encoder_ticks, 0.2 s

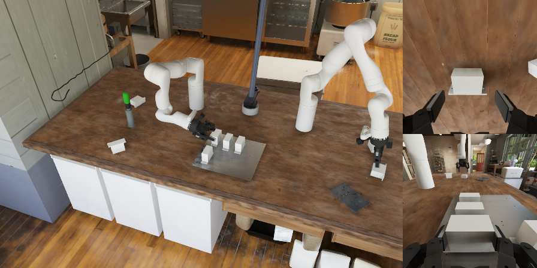R joints -3 70 14 128 -85 87 -161, 361 -102 60, 3 97 -25, 100 -3 0, 65. L joints -40 31 16 119 -4 19 154, 307 699 77, 3 24 -97, -99 13 0, 85. Camera 1689 368 1190, -72 -30 -62, -36 93 -3
2017,2842,2204,3509,1079,3035,215,65,1597,2406,2230,3397,2005,2260,3796,85

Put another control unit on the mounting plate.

2016,2846,2204,3507,1081,3036,218,56,1596,2419,2225,3399,2003,2246,3794,85
